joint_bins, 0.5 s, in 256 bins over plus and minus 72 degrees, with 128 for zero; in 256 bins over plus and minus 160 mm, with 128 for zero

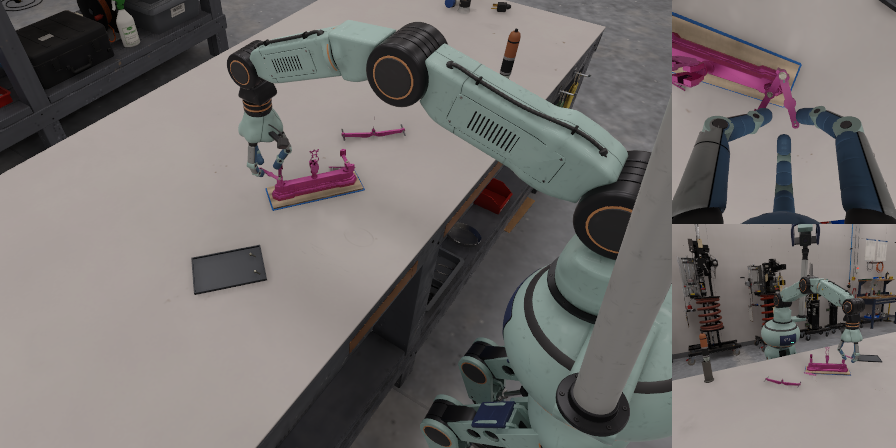R joints -3 59 45 0 66 -42, 664 36 87, 0 0 -100, 71 70 0, 32, tips 0 -24 147, 21 12 146, -20 12 146. Torso joints 253. Base. Camera -14 649 836, 42 -54 -73, -79 -61 -1

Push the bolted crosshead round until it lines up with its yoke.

128 128 128 128 128 128 50 128 128 128 128 127 129 128 128 128 128 128 128 128
